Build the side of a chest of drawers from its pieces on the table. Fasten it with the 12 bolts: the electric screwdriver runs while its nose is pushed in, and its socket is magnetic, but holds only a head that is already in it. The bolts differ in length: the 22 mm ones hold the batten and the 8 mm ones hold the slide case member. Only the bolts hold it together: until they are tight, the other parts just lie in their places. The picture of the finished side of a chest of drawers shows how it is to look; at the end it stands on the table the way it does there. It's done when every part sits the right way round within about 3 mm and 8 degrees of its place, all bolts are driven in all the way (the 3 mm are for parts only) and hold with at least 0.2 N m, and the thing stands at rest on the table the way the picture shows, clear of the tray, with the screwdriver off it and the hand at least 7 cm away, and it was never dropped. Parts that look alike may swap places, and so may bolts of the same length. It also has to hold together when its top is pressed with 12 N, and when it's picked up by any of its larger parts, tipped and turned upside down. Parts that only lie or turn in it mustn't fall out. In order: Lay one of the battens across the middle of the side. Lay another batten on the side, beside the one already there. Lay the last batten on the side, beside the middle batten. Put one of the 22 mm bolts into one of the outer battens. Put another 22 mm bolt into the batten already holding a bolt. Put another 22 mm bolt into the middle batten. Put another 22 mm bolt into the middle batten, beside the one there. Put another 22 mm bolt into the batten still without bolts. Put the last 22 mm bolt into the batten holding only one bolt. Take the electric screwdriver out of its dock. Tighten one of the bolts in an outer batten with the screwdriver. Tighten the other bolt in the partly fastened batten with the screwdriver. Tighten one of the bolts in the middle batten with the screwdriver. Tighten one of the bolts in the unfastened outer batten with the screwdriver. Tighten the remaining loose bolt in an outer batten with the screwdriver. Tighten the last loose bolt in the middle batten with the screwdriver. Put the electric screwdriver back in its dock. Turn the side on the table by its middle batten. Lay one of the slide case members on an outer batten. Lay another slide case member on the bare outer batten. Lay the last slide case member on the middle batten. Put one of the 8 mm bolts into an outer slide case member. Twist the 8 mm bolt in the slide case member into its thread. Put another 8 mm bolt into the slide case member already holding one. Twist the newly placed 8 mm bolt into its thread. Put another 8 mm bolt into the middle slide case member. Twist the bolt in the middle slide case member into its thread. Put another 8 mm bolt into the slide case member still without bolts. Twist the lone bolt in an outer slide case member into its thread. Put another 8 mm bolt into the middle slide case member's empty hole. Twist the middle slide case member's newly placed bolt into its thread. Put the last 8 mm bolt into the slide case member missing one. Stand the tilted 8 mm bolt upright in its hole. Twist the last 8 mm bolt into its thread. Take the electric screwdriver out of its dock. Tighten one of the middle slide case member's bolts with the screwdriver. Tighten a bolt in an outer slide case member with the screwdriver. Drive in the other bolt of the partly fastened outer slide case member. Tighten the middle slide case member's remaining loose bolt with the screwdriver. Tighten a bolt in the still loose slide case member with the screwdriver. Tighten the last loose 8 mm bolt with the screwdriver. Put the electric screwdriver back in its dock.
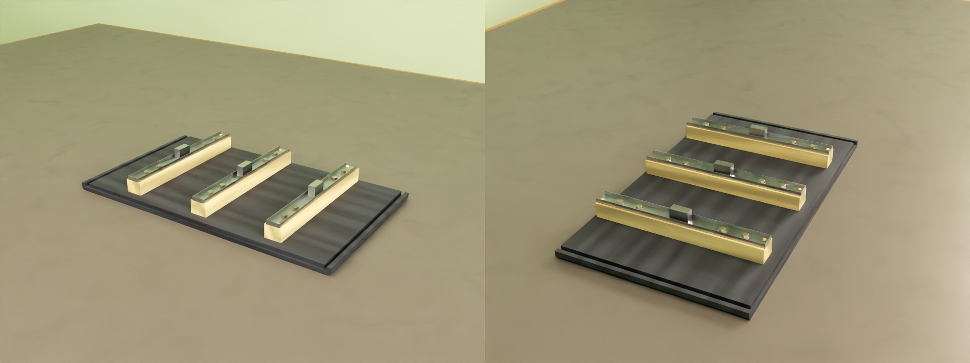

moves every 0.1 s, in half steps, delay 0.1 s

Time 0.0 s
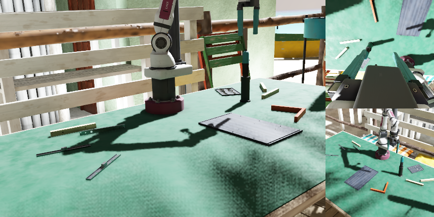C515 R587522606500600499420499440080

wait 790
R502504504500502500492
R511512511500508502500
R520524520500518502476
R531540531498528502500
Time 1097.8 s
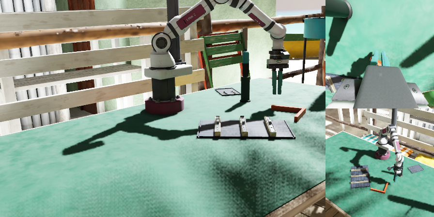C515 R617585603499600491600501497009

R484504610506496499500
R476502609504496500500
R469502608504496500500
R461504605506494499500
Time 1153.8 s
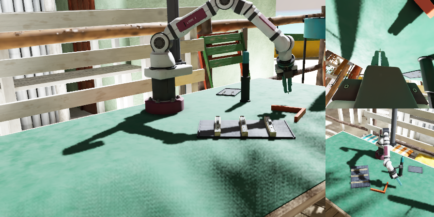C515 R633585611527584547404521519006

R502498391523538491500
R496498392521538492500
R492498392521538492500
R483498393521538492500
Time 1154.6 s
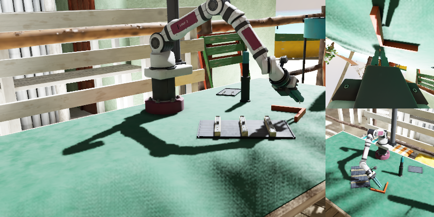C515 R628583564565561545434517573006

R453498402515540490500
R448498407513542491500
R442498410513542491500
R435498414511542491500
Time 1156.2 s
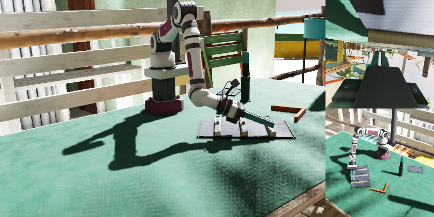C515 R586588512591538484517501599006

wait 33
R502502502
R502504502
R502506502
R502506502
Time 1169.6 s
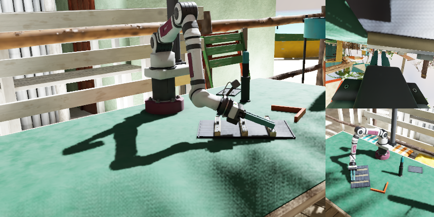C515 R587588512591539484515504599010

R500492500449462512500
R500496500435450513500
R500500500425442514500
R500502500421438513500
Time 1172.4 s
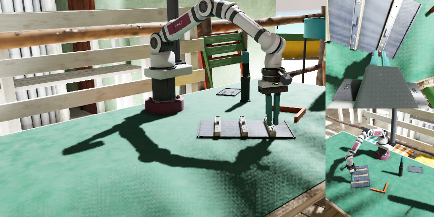C515 R585588512502600501599498512010

R502504500498492502500
R500502500
hold
hold
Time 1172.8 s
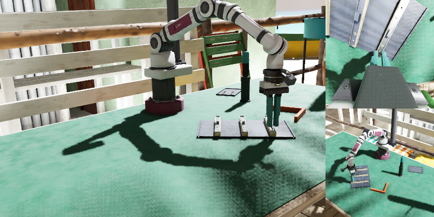C515 R585589512500600500598500518010

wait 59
R500500500500500500490
hold
hold
hold
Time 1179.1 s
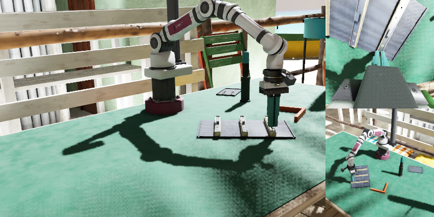C515 R585589512500600500598500518000

hold
R500504500
R500508500
R500508500
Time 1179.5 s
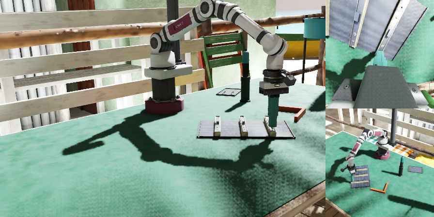C515 R585590512500600500598500518000

R500506500
hold
hold
hold
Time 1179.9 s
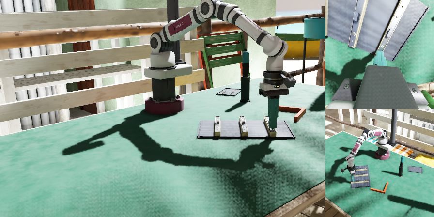C515 R585591512500600500598500518000

hold
hold
hold
hold
hold
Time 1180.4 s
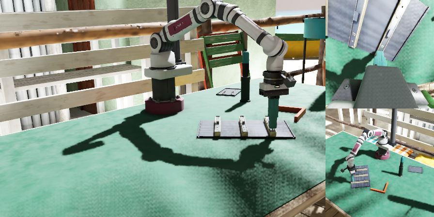C515 R585591512500600500598500518000

hold
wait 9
R500500500
R500496500
R500492500
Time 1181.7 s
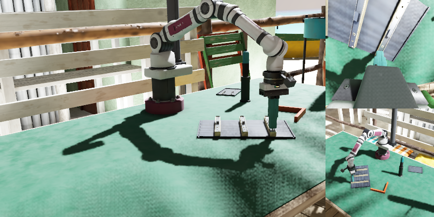C515 R585591512500600500598500518000

R500492500
hold
R502498500
hold
hold
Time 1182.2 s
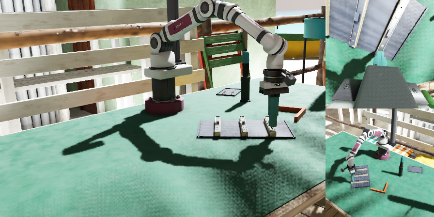C515 R586589512500600500598500518000

hold
hold
hold
hold
hold
hold
R498500500
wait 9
R500500500500500500514
R500498500500500500510
hold
hold
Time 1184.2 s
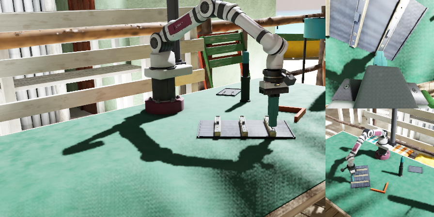C515 R585589512500600500598500518005

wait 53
R500500500500500500490
hold
hold
hold
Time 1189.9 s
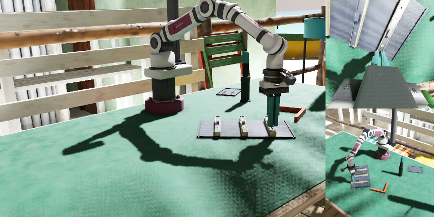C515 R585589512500600500598500518000

R500502500
R500506500
R500508500
R500508500
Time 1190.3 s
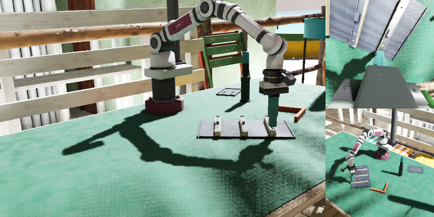C515 R585590512500600500598500518000

R500506500
hold
hold
hold
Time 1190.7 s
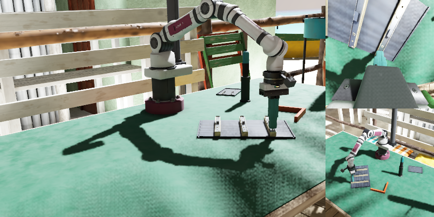C515 R585591512500600500598500518000

hold
hold
hold
hold
hold
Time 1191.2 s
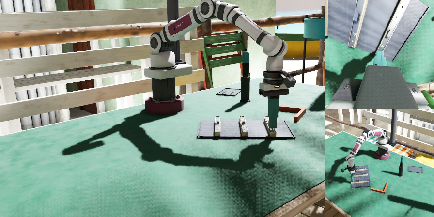C515 R585591512500600500598500518000

hold
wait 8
R500500500
R500498500
R500494500
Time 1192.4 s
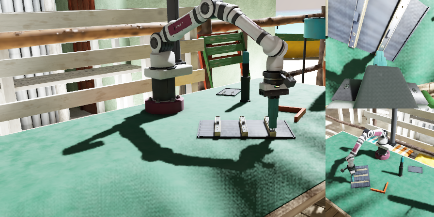C515 R585591512500600500598500518000

R500492500
hold
R500498498
hold
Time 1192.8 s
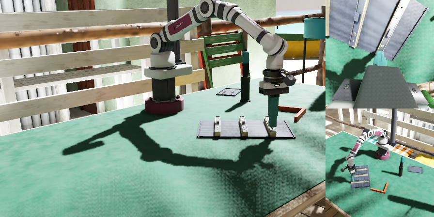C515 R585589512500600500598500518000

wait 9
R500498500
hold
hold
hold
hold
hold
hold
hold
R500500500500500500514
R500500500500500500510
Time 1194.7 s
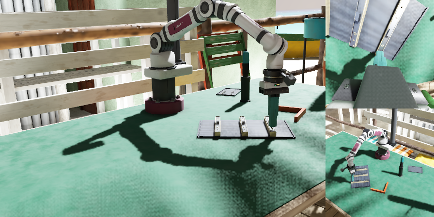C515 R585589512500600500598500518000

R500500502500502500500
hold
R500500500
hold
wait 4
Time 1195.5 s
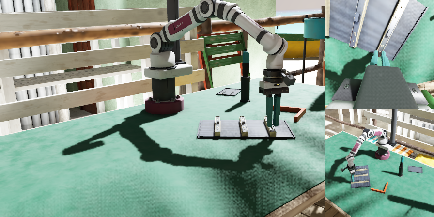C515 R585589512500600500599500517010

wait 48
R500500500500500500490
hold
hold
hold
hold
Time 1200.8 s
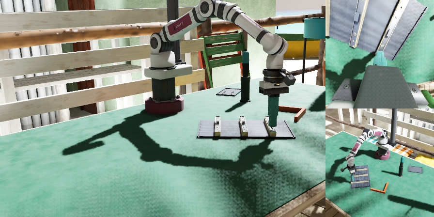C515 R585589512500600500599500517000

R500504500
R500506500
R500508500
R500506500
R500504500
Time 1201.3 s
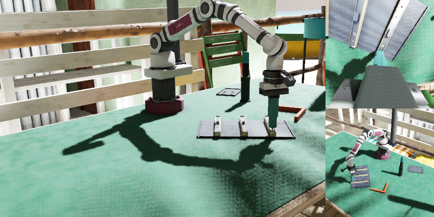C515 R585590512500600500599500517000

hold
hold
hold
hold
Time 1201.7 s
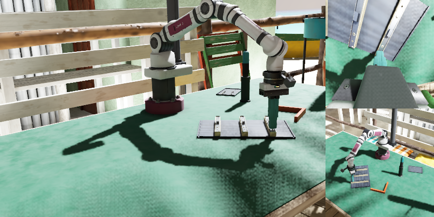C515 R585591512500600500599500517000

hold
hold
hold
hold
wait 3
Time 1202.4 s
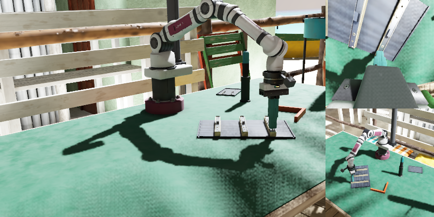C515 R585591512500600500599500517000

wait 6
R500498502
R500496502
R500494500
R500494500
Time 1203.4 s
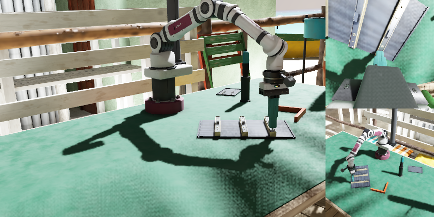C515 R585590512500600500599500517000

R500496500
R500498500
hold
hold
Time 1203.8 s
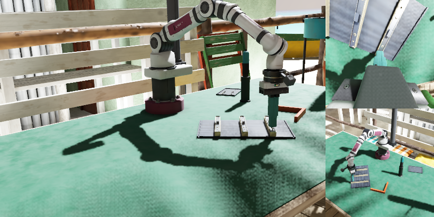C515 R585589512500600500599500517000

hold
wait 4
R498500498
R496500496
R493498495
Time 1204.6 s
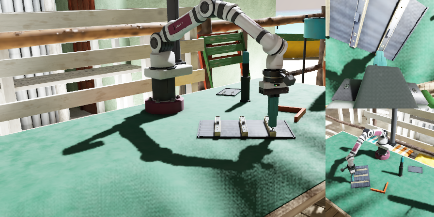C515 R585589512500600500599500517000

R493498495
R496500496
hold
hold
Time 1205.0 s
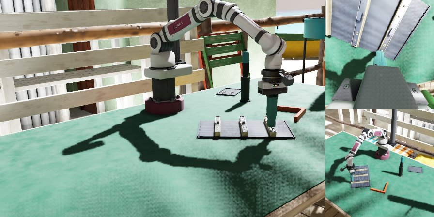C515 R584589511500600500599500517000

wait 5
R500500500500500500514
R500500500500526500511
R500500500500568500500
R500498500502594500500
R500498500502602500500
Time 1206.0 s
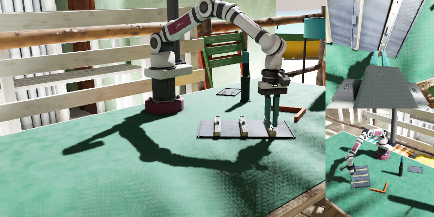C515 R584589511500600500600500494011

R500500500500602500500
R500500500500602500500
R500500500500578500500
R500500500500536500500
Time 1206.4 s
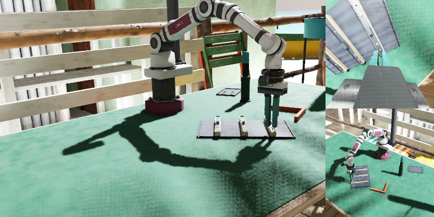C515 R584589511500600500568500427011

hold
hold
hold
hold
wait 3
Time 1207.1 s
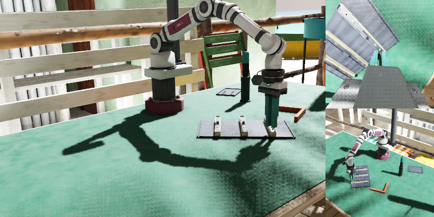C515 R584589511500600499556499417011

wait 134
R502500504
R505500506
R507500505
R506502503
R504502502
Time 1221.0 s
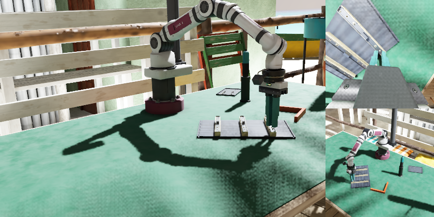C515 R585589512500600499556499417011

hold
hold
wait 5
R500500500500498500503
R500500500500466500500
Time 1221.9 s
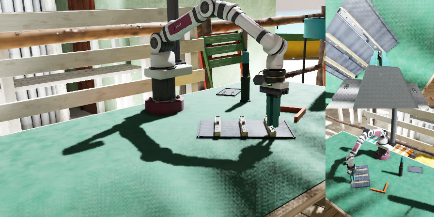C515 R585589512500600499556499417011

R500500500500424500500
R500500500500402500496
R500500500500398500500
R500500500498396500500
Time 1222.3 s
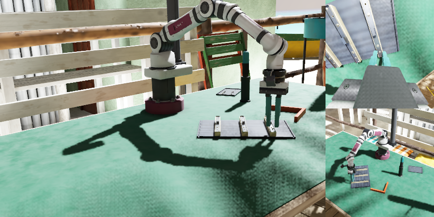C515 R585589512500600500591500459014

R502500500498398500500
R502500500500430500500
R500500500500472500500
hold
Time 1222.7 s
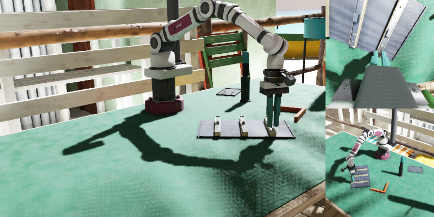C515 R586589512500600500598500517010

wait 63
R500500500500500500490
hold
hold
hold
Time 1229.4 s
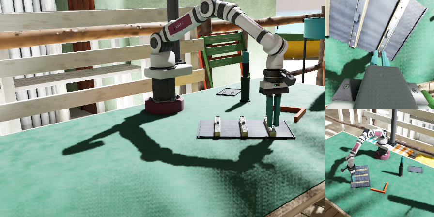C515 R585589512500600500598500518010

hold
R500504500
R500508500
R500508500
